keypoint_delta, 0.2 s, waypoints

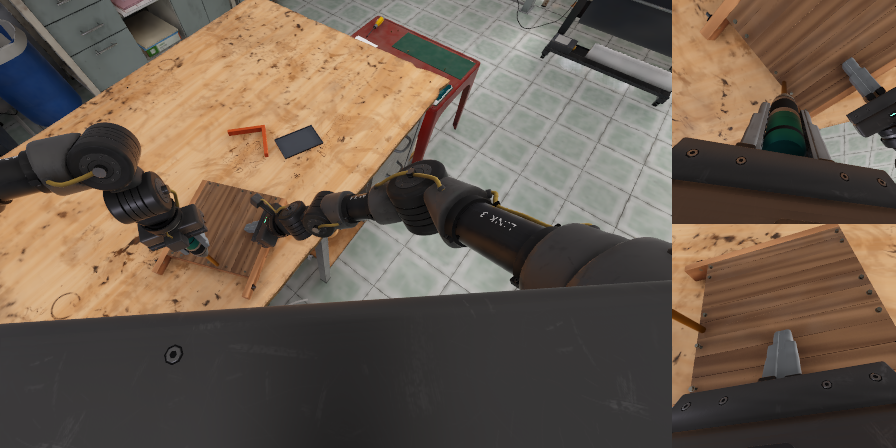R -246 746 350, -75 63 20, 26 0 97, 0. L -325 617 246, 0 100 -1, 92 0 40, 35. Base. Camera 793, 0 90 44, 100 0 0

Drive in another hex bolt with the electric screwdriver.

R500506501503504499503504499 L504489499487501492515501505 B500500500
